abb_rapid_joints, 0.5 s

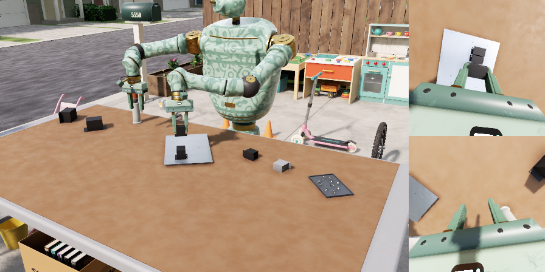R joints 82 63 -76 108 117 -110 -108, 473 -330 131, 0 0 -100, 13 -99 0, 50. L joints 76 -1 -67 69 85 -130 -39, 586 8 115, 27 20 -94, 60 -80 0, 35. Torso joints 269. Base. Camera 1745 878 662, -78 -51 -37, -54 84 -3
T_ROB_R: MoveAbsJ [82.1,63.3,-75.7,107.9,117.2,-109.9,-108.3], vmax, fine, tool0;
T_ROB_R: g_MoveTo 49.6;
T_ROB_L: MoveAbsJ [76.1,-1.5,-66.8,68.8,84.9,-130.0,-38.6], vmax, fine, tool0;
T_ROB_L: g_MoveTo 34.8;
Set_torso [269.2];
Set_base [0.0,0.0,0.0];

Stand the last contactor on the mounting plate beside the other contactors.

T_ROB_L: MoveAbsJ [73.6,-2.5,-68.6,66.4,79.5,-124.1,-42.2], vmax, fine, tool0;
T_ROB_L: g_MoveTo 24.8;
Set_base [0.0,-0.1,0.0];
